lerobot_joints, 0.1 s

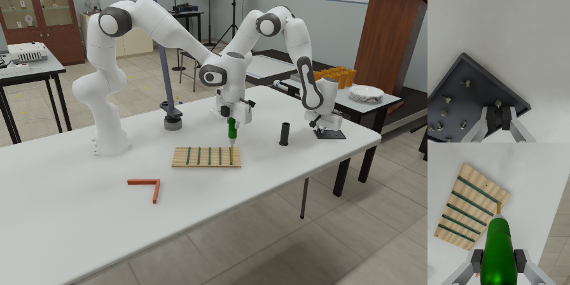R joints 24 16 19 117 -7 49 -43, 495 38 215, 0 0 -100, 100 0 0, 36. L joints -11 32 -17 131 25 21 50, 499 627 17, -1 0 -100, -99 -15 1, 7. Camera 1429 -676 786, -73 48 -49, 55 83 0
{"right_j1.pos": 24.0, "right_j2.pos": 16.0, "right_j3.pos": 19.3, "right_j4.pos": 116.5, "right_j5.pos": -7.0, "right_j6.pos": 49.1, "right_j7.pos": -42.6, "right_grip.pos": 45, "left_j1.pos": -11.3, "left_j2.pos": 32.0, "left_j3.pos": -16.6, "left_j4.pos": 130.7, "left_j5.pos": 25.2, "left_j6.pos": 20.6, "left_j7.pos": 49.6, "left_grip.pos": 9}

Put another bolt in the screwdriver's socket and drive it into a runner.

{"right_j1.pos": 24.0, "right_j2.pos": 16.2, "right_j3.pos": 19.3, "right_j4.pos": 116.7, "right_j5.pos": -7.1, "right_j6.pos": 48.7, "right_j7.pos": -42.5, "right_grip.pos": 0, "left_j1.pos": -11.4, "left_j2.pos": 32.2, "left_j3.pos": -16.4, "left_j4.pos": 130.7, "left_j5.pos": 25.4, "left_j6.pos": 20.3, "left_j7.pos": 49.5, "left_grip.pos": 11}
